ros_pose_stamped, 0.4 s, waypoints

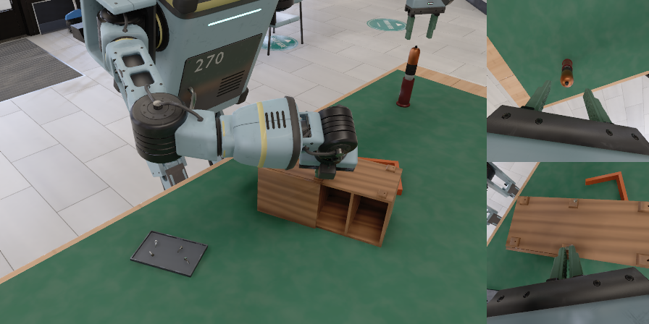R 491 -57 164, -36 41 -84, 76 65 -1, 6. L 313 656 254, 0 0 -100, -57 -82 0, 62. Base. Camera 945 -726 752, -59 56 -58, 69 72 -1
right_pose: {position: {x: 0.4908, y: -0.0566, z: 0.1640}, orientation: {x: -0.404, y: -0.869, z: -0.115, w: 0.261}}
right_gripper: {position: 0.0062}
left_pose: {position: {x: 0.3133, y: 0.6559, z: 0.2541}, orientation: {x: 0.954, y: -0.300, z: 0.000, w: 0.001}}
left_gripper: {position: 0.0622}
base: {forward: 0.0000, left: 0.0000, turn_left: 0.000}

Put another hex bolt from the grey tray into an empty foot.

right_pose: {position: {x: 0.4906, y: -0.0564, z: 0.1606}, orientation: {x: -0.404, y: -0.869, z: -0.114, w: 0.261}}
right_gripper: {position: 0.0002}
left_pose: {position: {x: 0.3134, y: 0.6559, z: 0.2539}, orientation: {x: 0.954, y: -0.300, z: 0.000, w: 0.001}}
base: {forward: -0.0001, left: 0.0001, turn_left: 0.000}
